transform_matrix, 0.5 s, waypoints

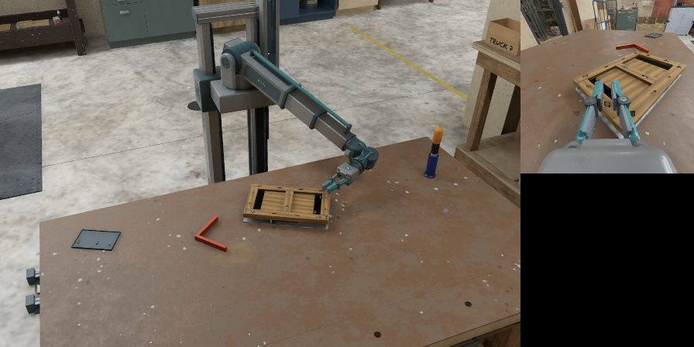R 744 132 89, 37 -92 -15, -93 -38 2, 13. Base. Camera 2134 -567 1209, -79 25 -56, 31 95 -2
matrix: 0.074 -0.926 0.371 0.744 -0.132 -0.378 -0.916 0.132 0.988 0.019 -0.151 0.089; gripper: 0.013
base: 0.000 0.000 0.000

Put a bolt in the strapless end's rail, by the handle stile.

matrix: -0.046 -0.949 0.313 0.741 -0.199 -0.298 -0.933 0.104 0.979 -0.106 -0.175 0.092; gripper: 0.015
